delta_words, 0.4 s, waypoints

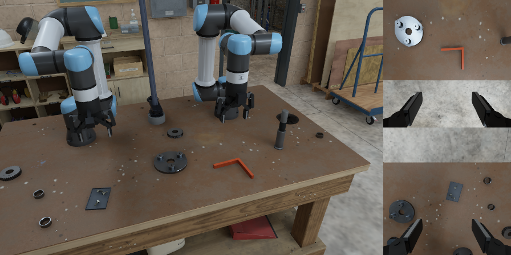R -342 530 813, 0 100 0, -95 0 -31, 85. L 152 517 908, 0 100 0, 95 0 30, 85. Camera 825, -1 52 85, 100 1 0

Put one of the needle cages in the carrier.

R left 4 down 4 near 3 close 29
